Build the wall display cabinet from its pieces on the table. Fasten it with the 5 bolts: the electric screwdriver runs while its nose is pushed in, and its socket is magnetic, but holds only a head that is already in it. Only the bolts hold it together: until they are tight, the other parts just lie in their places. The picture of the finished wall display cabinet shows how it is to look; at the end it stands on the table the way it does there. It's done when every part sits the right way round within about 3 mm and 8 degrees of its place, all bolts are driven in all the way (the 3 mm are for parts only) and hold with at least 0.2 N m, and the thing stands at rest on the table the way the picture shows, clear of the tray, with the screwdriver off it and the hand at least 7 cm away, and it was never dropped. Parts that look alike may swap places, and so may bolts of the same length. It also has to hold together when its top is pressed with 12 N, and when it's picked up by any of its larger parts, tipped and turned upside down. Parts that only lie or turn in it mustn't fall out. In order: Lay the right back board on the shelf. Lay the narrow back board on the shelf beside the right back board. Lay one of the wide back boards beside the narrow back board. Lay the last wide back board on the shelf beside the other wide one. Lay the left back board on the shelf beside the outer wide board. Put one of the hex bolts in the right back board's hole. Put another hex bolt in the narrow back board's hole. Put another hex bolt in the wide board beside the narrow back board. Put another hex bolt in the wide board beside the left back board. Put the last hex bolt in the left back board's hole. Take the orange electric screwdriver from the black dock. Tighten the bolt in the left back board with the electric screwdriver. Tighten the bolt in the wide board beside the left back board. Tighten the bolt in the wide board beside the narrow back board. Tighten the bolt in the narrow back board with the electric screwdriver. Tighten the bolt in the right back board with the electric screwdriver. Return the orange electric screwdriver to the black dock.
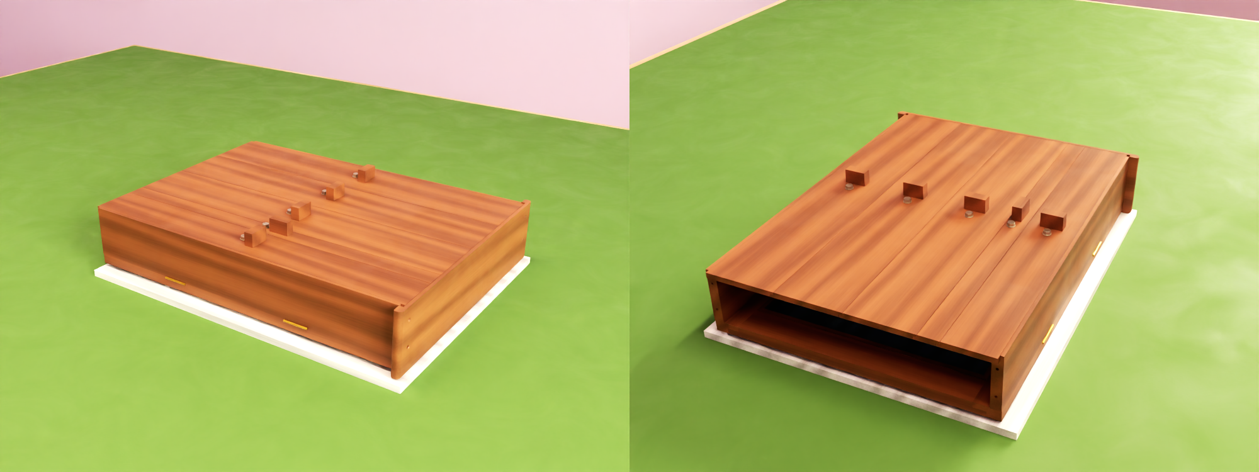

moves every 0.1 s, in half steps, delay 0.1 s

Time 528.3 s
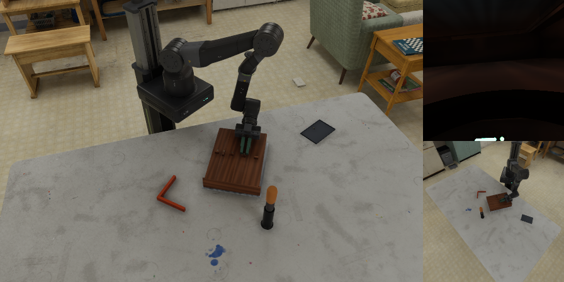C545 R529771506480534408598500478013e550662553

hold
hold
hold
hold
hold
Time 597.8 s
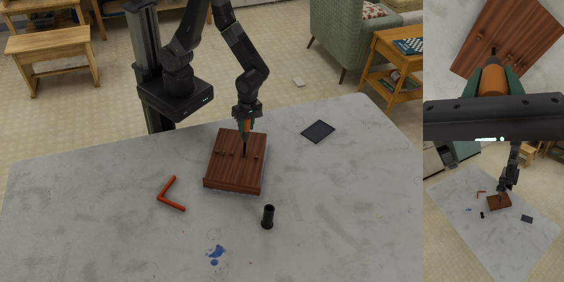C545 R529737507500600500412500453037e498606555

R498508501
hold
hold
hold
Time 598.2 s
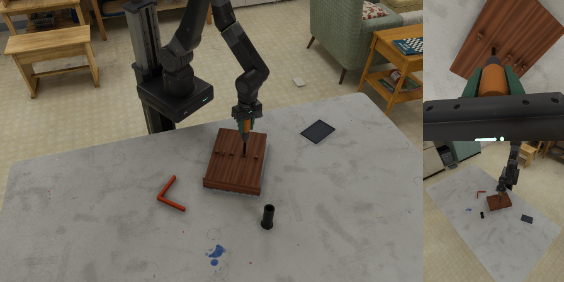C545 R529738507500600501412500453037e498606555

hold
hold
hold
R499508503
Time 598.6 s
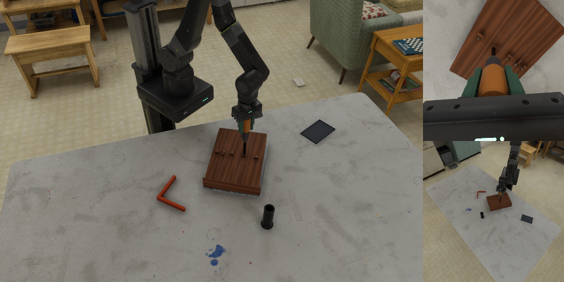C545 R529738507500600501412500453037e498606555

hold
hold
hold
hold
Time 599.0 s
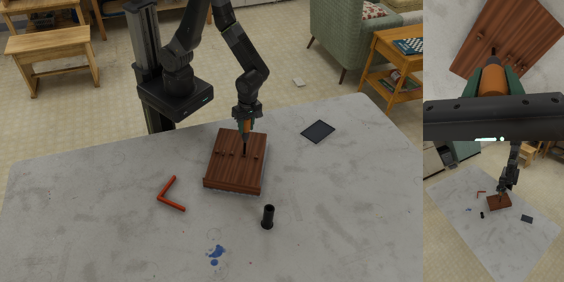C545 R529738507500600500412500453037e498606555

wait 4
R498506501
R498500501
R498492501
R499478503
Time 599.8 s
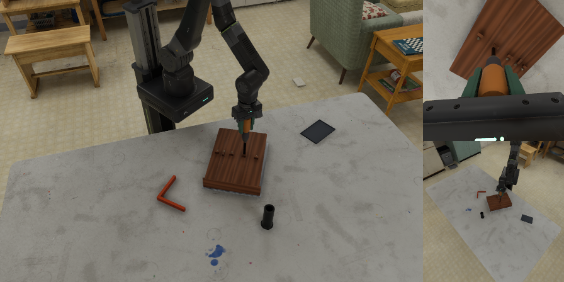C545 R529738507500600501412500453037e498606555

R493466504
R479462507
R460474510
R446486513
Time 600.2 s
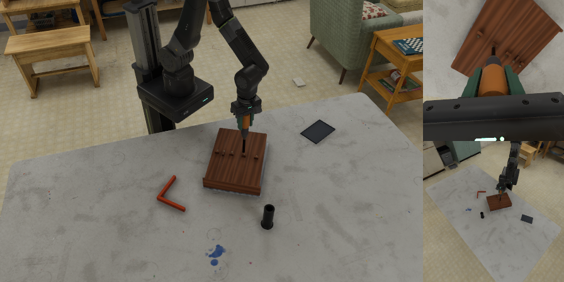C545 R527732508500600500412500453037e494603558

R443496512
R460504510
R479506507
hold
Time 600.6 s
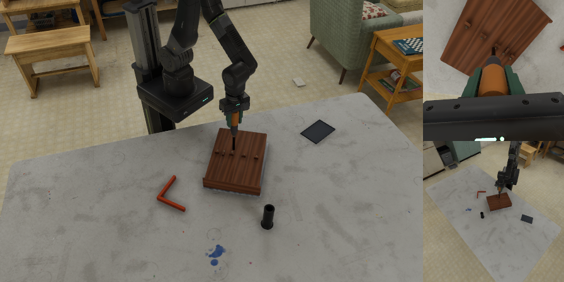C545 R517731510500600501411500453037e488601560

R498498501
hold
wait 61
R498500501
R498510501
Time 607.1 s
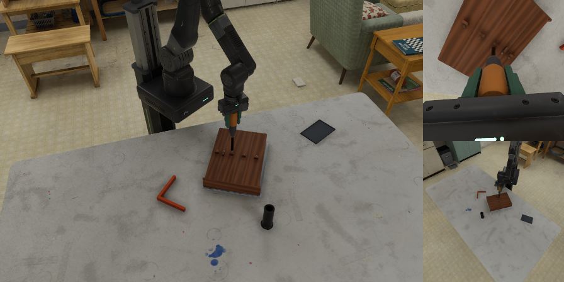C545 R516732510500600501411500453037e488601560

R496516502
R496514502
R498508501
R499506503
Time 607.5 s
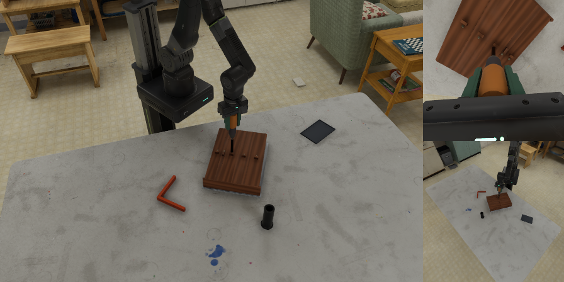C545 R516735510500600501411500453037e490602558

R499508503
R498510501
R498510501
R498510501
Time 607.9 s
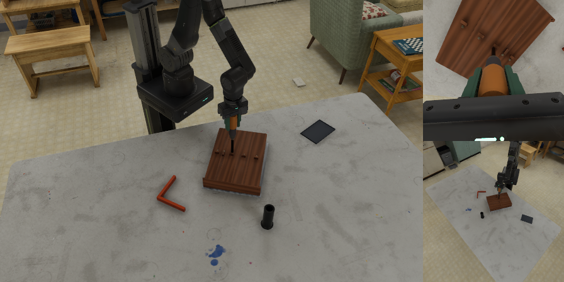C545 R516736510500600500412500453037e491602558

hold
hold
hold
R498506501
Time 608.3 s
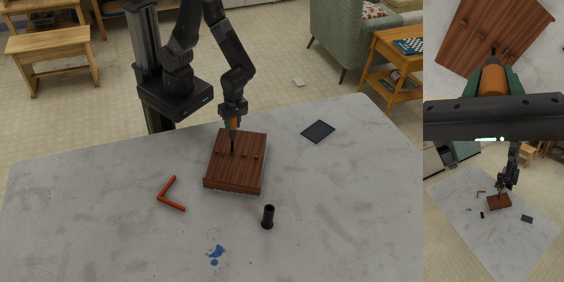C545 R516737510500600500412500453037e491603557

hold
hold
hold
hold
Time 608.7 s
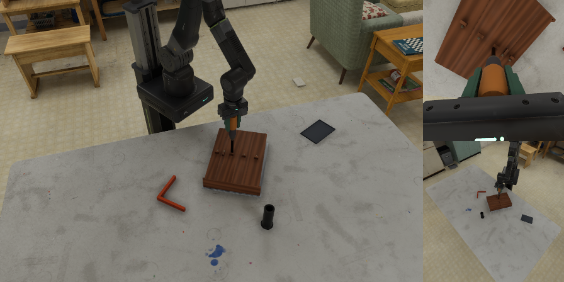C545 R516737510500600501412500453037e491603557

hold
R499506503
hold
R498506501
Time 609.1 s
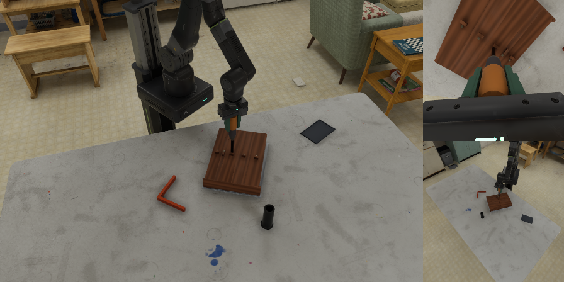C545 R516737510500600501412500453037e491603557

R498506501
hold
hold
R499506503
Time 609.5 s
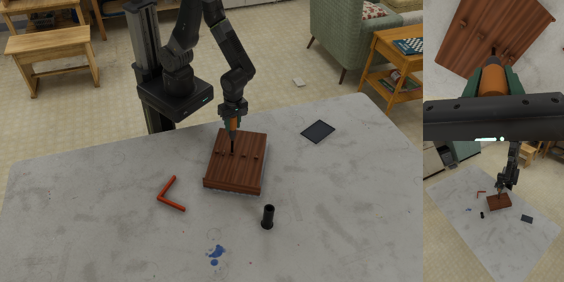C545 R516737510500600501412500453037e491603557

hold
R498506501
R498506501
hold
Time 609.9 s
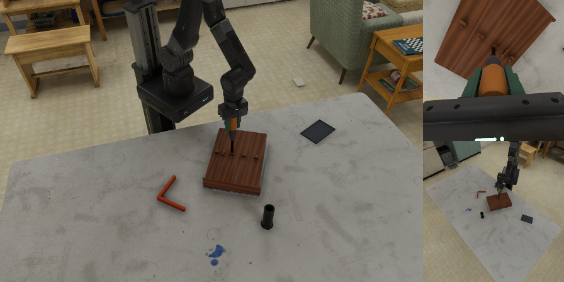C545 R516737510500600500412500453037e491603557

hold
R498506501
hold
R498506501
